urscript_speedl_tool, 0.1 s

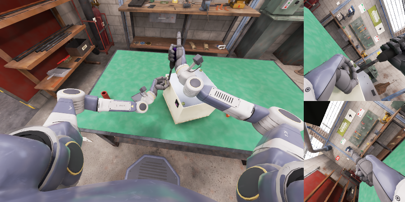R 57 242 483, -83 -15 54, 55 -13 82, 0, tips 65 95 80, 22 35 63, 6 31 58, -11 28 52, -28 41 70. L 105 427 451, 96 -11 27, 27 0 -96, 0, tips 18 -40 106, 19 -53 108, 7 -45 66, -10 -42 58, -21 -41 53. Base. Camera 1381, 0 82 58, 100 0 0

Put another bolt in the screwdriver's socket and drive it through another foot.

speedl(in_tool([-0.005, 0.026, 0.003, -0.48, -0.08, -0.05]), a=5) # right
rq_move(255) # right
set_thumb([0.000, 0.000, 0.000]) # right
set_index([0.000, 0.000, 0.000]) # right
set_middle([0.000, 0.000, 0.000]) # right
set_ring([0.000, 0.000, 0.000]) # right
set_little([0.000, 0.000, 0.000]) # right
speedl(in_tool([0.000, 0.000, 0.000, 0.00, 0.00, 0.00]), a=5) # left
rq_move(255) # left
set_thumb([0.000, 0.000, 0.000]) # left
set_index([0.000, 0.000, 0.000]) # left
set_middle([0.000, 0.000, 0.000]) # left
set_ring([0.000, 0.000, 0.000]) # left
set_little([0.000, 0.000, 0.000]) # left
set_base([0.000, 0.000, 0.00])
